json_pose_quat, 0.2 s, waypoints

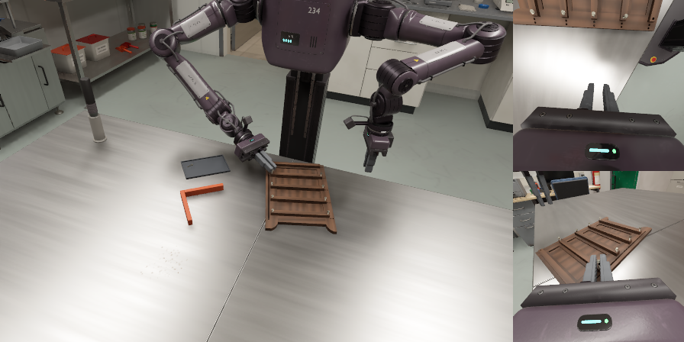R 406 9 801, 44 85 -31, 89 -46 0, 6. L 366 299 862, 0 0 -100, -97 -26 0, 16. Base. Camera 1314 248 1490, -76 -24 -60, -33 94 4
{"right": {"position": [0.406, 0.009, 0.801], "rotation": [0.305, -0.690, -0.422, -0.503], "gripper": 0.006}, "left": {"position": [0.366, 0.299, 0.862], "rotation": [0.001, -0.794, 0.608, 0.000], "gripper": 0.016}, "base": [0.000, 0.000, 0.000]}

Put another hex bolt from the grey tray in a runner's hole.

{"right": {"position": [0.405, 0.009, 0.799], "gripper": 0.021}, "left": {"position": [0.366, 0.299, 0.861]}}
